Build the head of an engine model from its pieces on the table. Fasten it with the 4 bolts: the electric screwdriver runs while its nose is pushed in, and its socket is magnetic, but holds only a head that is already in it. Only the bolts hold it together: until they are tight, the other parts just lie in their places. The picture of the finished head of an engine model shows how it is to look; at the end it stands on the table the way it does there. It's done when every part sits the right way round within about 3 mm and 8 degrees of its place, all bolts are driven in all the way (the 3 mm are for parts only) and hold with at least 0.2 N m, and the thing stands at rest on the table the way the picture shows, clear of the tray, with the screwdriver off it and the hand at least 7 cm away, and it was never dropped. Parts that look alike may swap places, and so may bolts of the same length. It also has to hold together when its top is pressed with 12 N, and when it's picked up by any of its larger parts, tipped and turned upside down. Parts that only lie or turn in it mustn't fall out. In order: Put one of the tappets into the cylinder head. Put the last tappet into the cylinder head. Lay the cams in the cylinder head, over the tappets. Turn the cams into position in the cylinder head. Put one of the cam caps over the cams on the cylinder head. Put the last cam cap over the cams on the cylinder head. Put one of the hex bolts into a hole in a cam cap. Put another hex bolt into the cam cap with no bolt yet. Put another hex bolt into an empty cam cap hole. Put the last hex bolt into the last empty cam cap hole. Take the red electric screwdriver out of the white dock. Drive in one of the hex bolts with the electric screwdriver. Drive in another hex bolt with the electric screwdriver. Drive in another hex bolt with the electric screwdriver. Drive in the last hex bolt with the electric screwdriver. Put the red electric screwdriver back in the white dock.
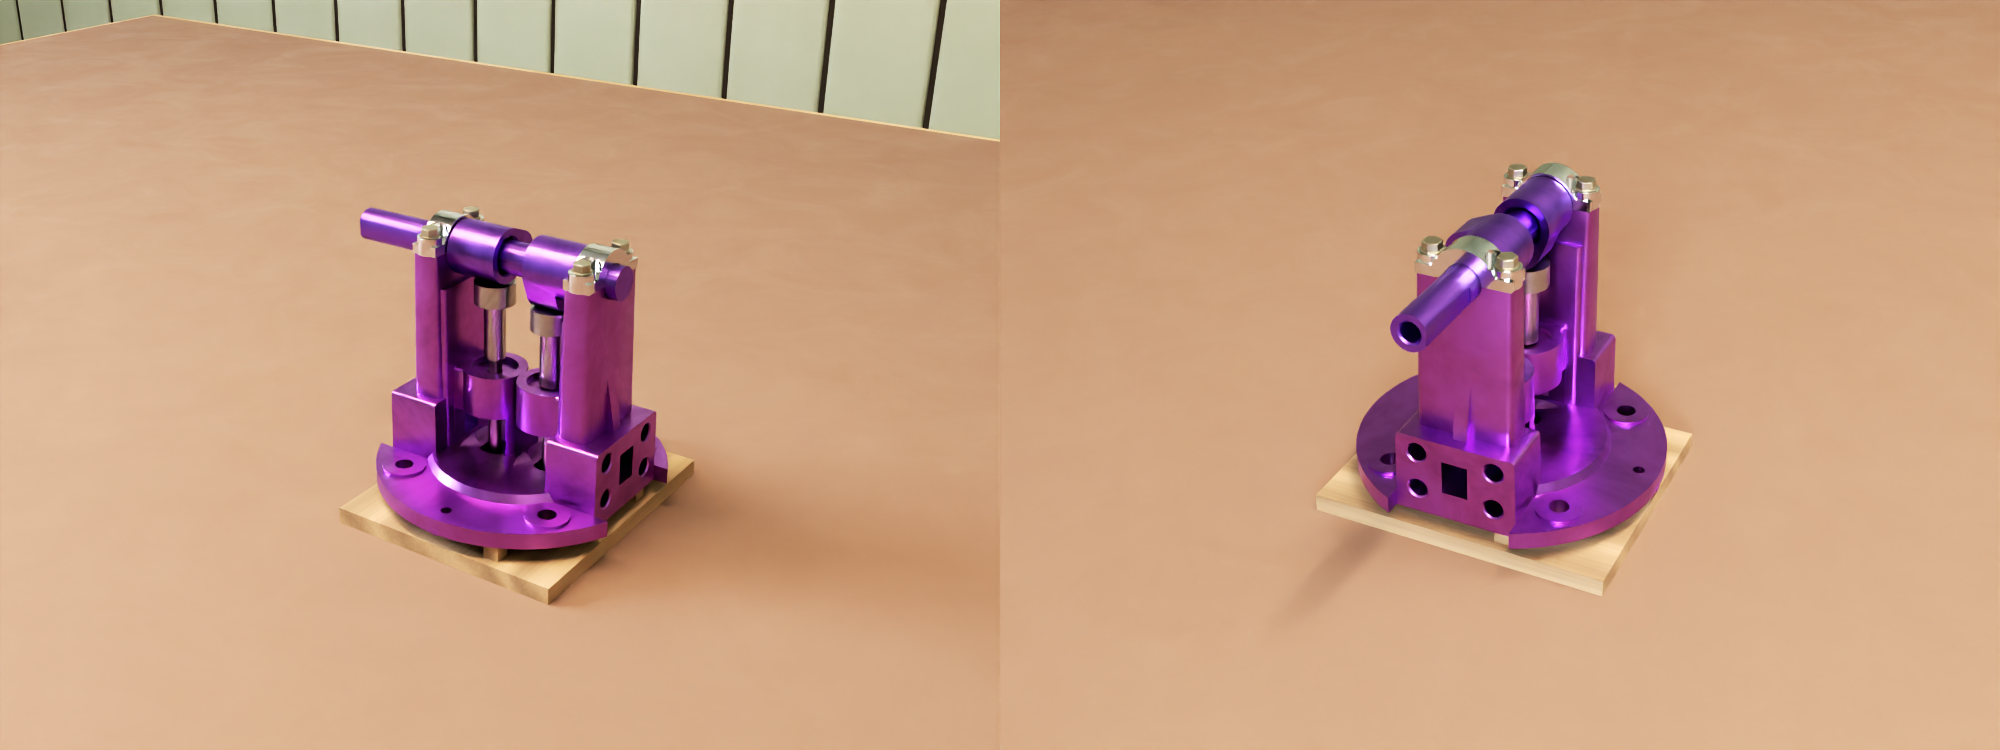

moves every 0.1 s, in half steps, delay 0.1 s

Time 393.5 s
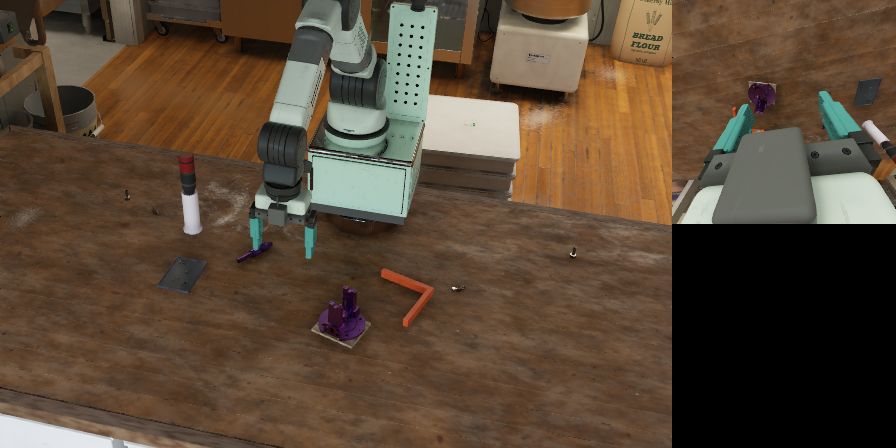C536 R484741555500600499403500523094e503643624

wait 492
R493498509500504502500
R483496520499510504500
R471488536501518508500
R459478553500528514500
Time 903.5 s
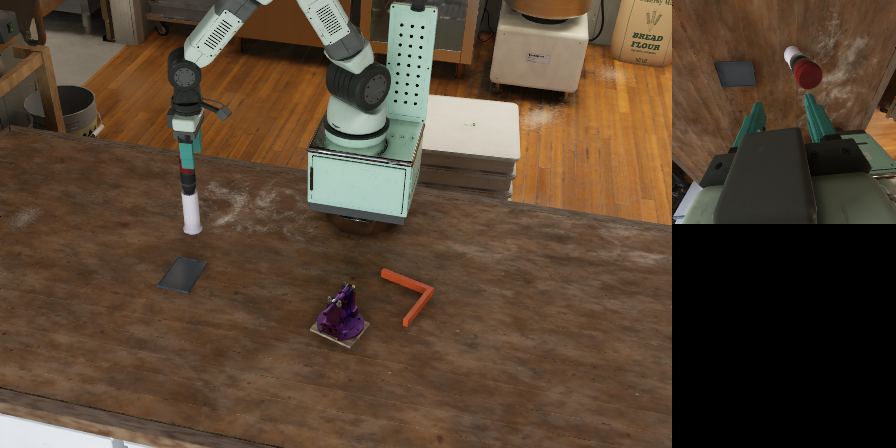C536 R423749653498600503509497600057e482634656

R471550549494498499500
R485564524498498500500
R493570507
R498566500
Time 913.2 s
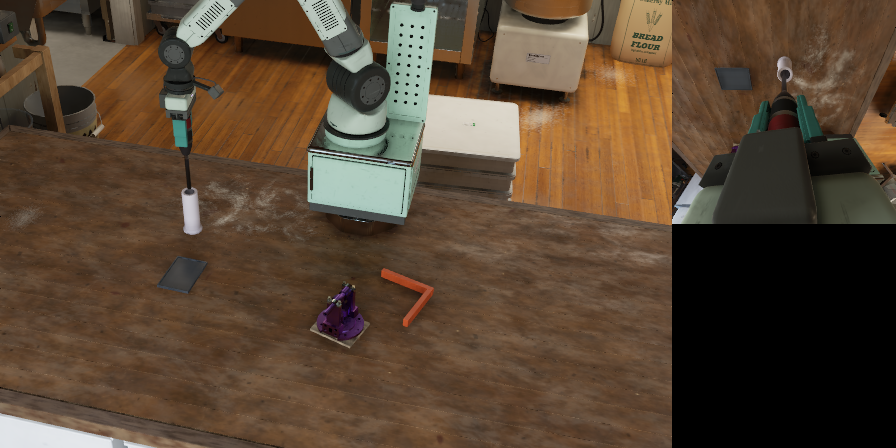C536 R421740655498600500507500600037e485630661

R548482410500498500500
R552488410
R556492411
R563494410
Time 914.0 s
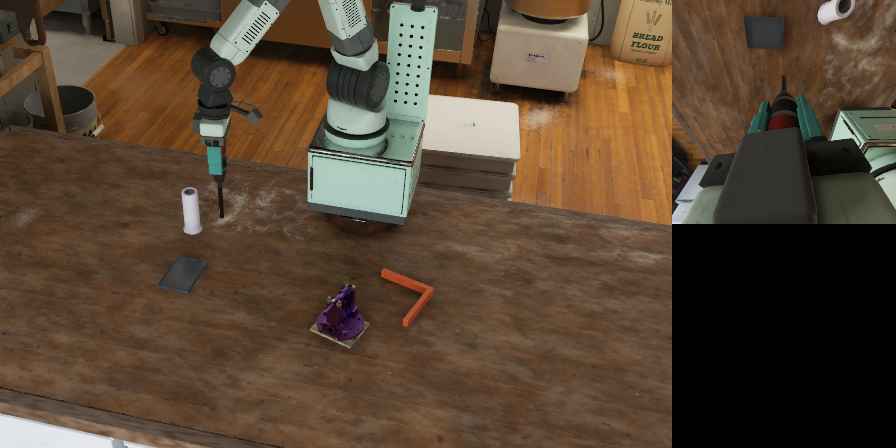C536 R448737618498600501505499600037e501627654

R582496428498498498500
R584498433
R586496433500498500500
R586496429
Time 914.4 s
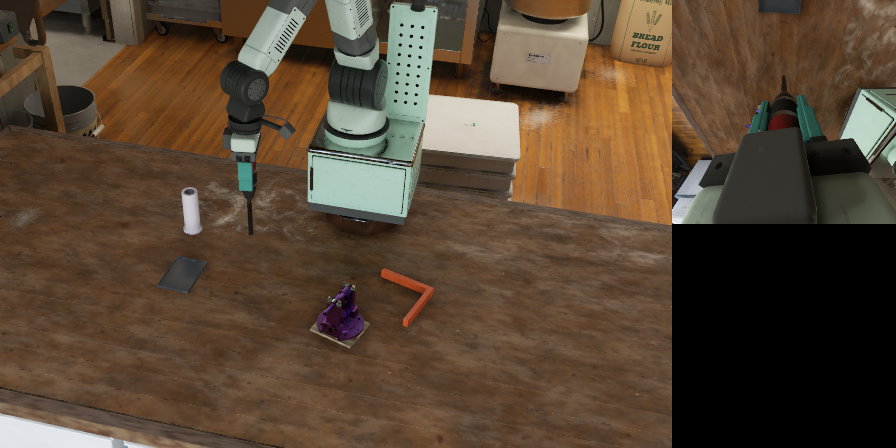C536 R466737603498600500504500600037e508627652

R586498431
R583502435
R588500431500498498500
R588498431
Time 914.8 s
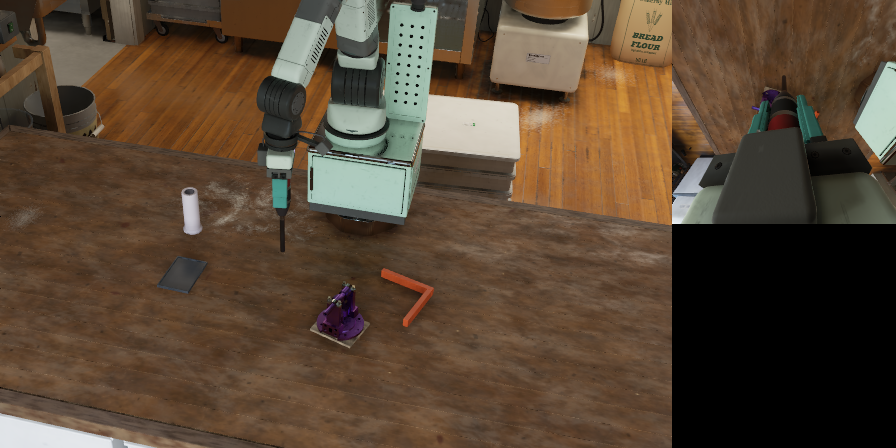C536 R485737588499600501503499600037e513628646

R586498429
R580500428498498500500
R575502425
R561506434
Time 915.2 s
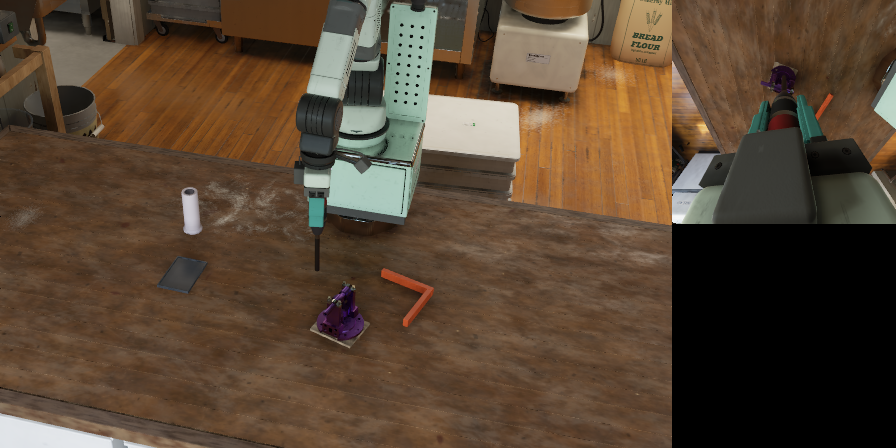C536 R502737573499600500502500600037e519632638

R554516447
R542526461500498500500
R521530479
R505526491
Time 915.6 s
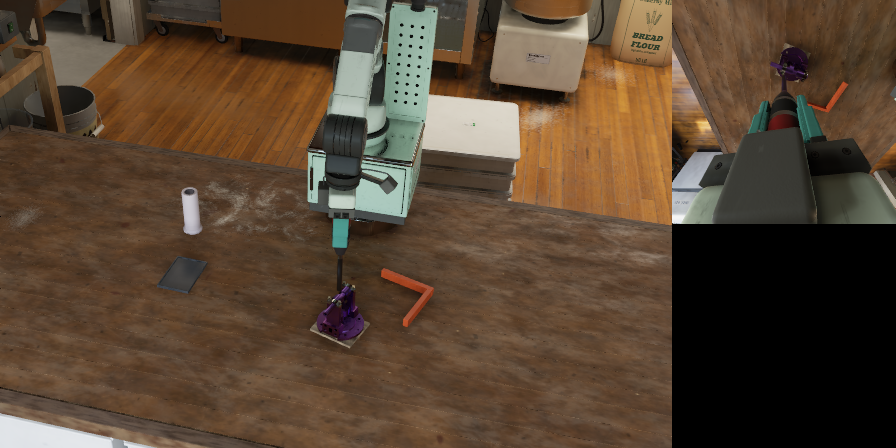C536 R511742564499600501502499600037e523637630

R500518498
R500508500
hold
hold
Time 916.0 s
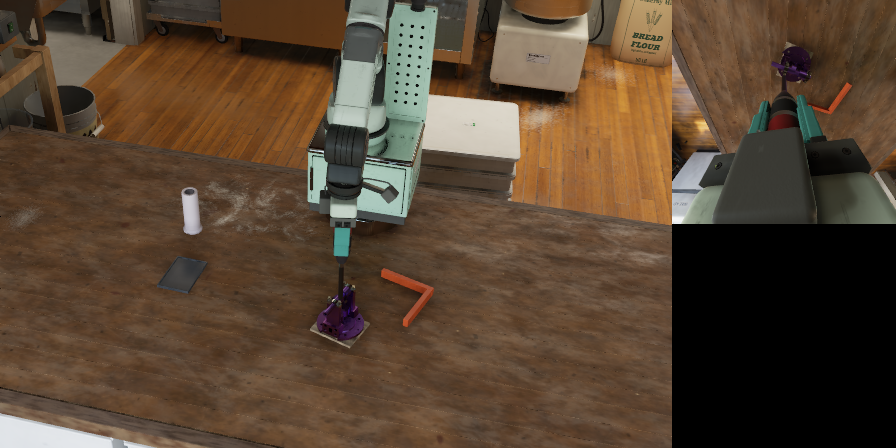C536 R511745564499600500501500600037e523638629

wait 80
R500502500
R498506502502500502500
R498506502
hold
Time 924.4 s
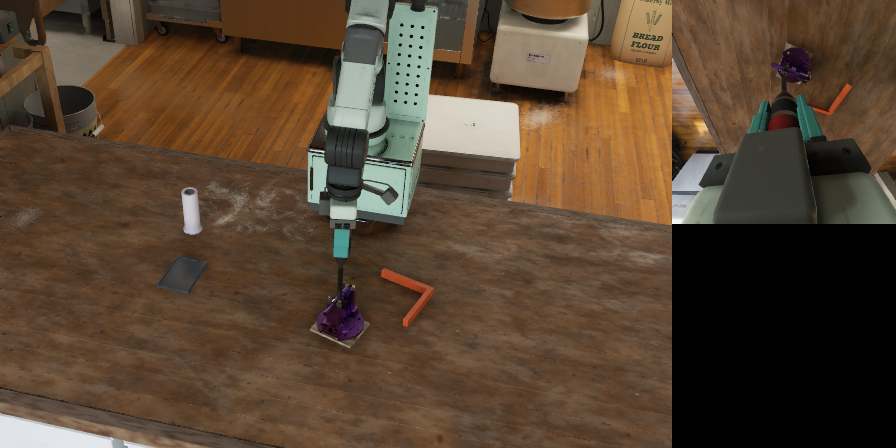C536 R511746564498600501502499600037e523639628

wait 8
R502500500
R504502499502500502500
R504504499
hold
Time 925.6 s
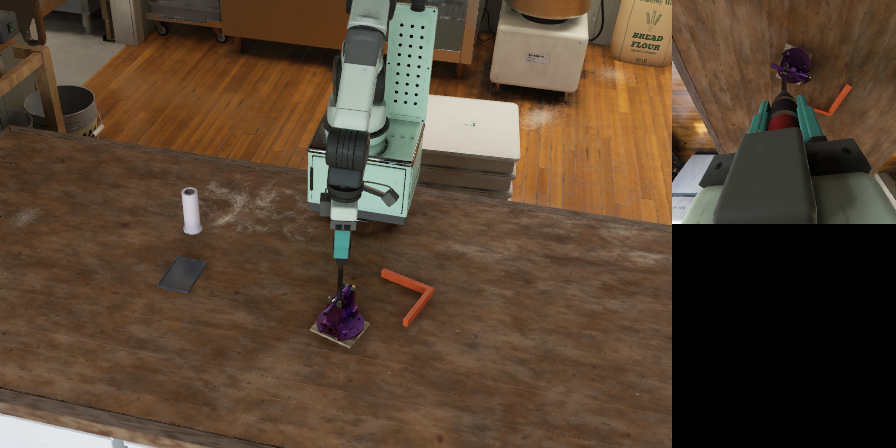C536 R512747564497600502501498600037e524639627

hold
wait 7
R498498500
R496498499500500498500
hold
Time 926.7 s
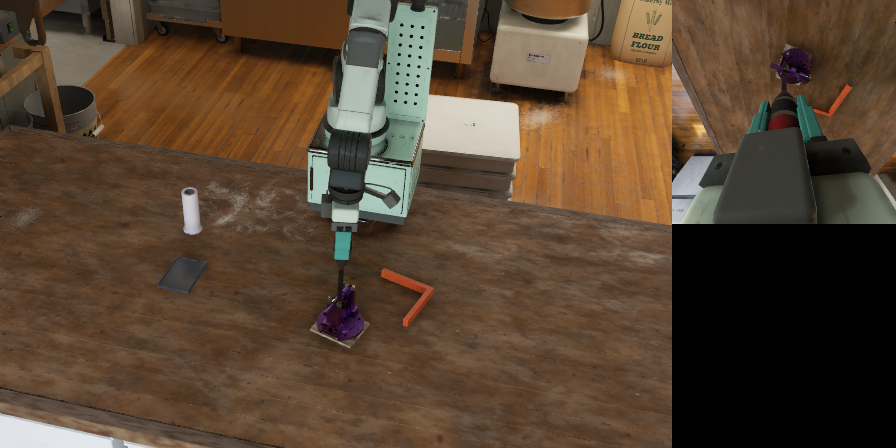C536 R511747564497600502501498600037e523639627

hold
hold
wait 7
R502498500
R504498501500500502500
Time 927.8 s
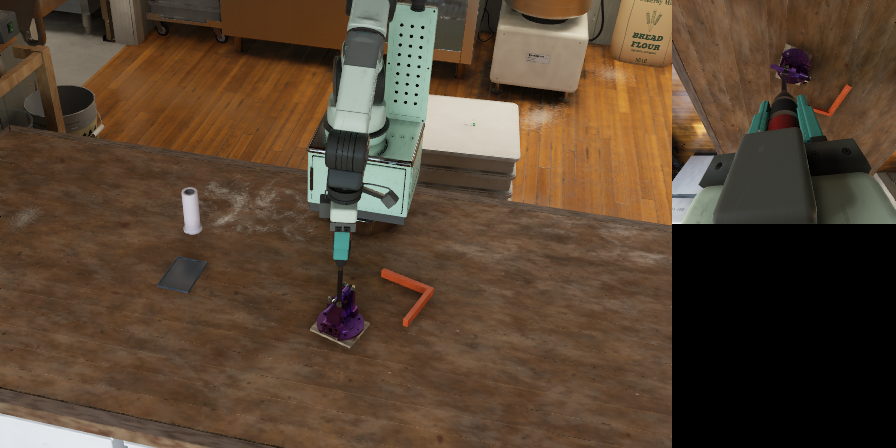C536 R511747564498600502502498600037e523639627

hold
hold
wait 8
R500500500
R500504500
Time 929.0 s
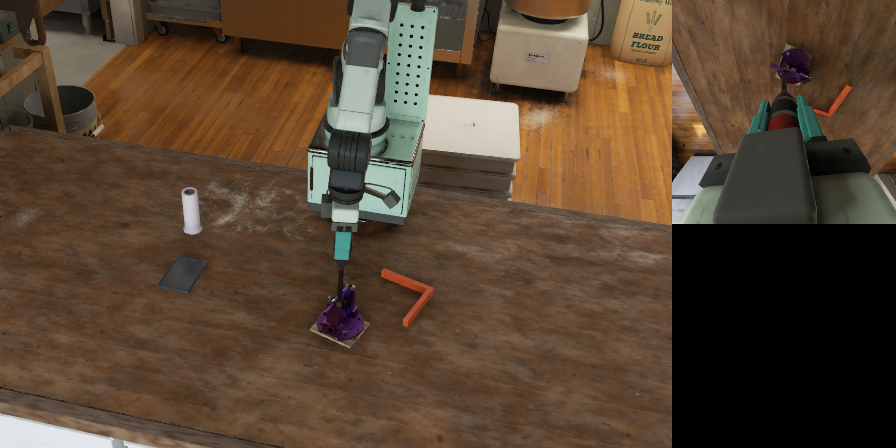C536 R512747564497600502501498600037e524639627

R500506500
R500504500
hold
R500500502
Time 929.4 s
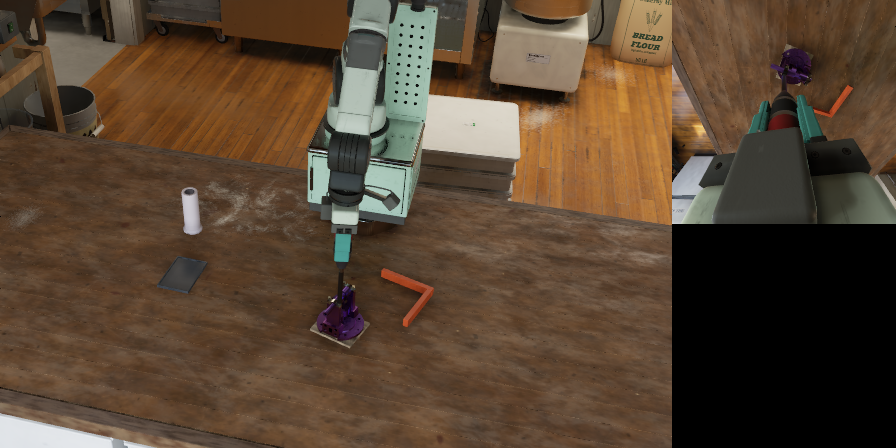C536 R512749564497600502502498600037e524640627

hold
hold
hold
hold
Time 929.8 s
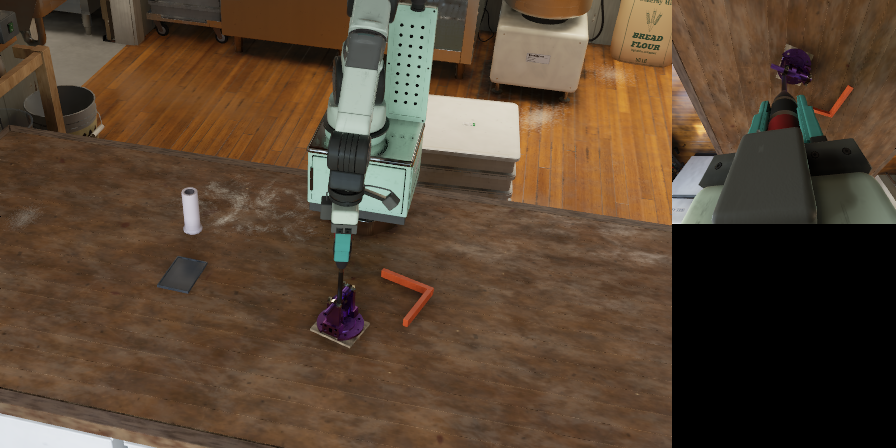C536 R512749564497600501502499600037e524639627

hold
hold
hold
hold
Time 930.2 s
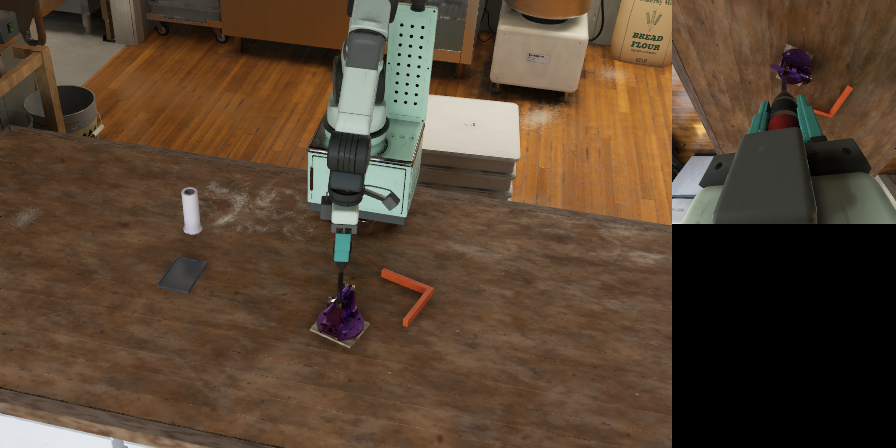C536 R512749564497600501502499600037e524639627

R500502500
R500504500
R500508502
hold
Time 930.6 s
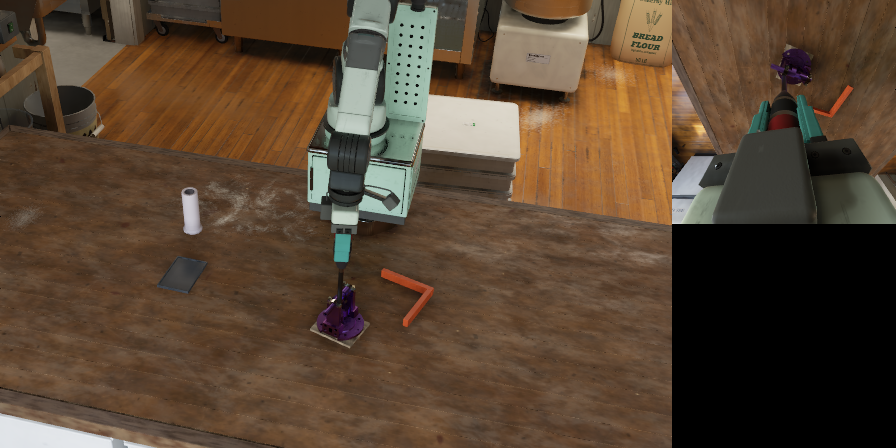C536 R512749564497600501501499600037e524640627

hold
R500506500
R500508500
hold
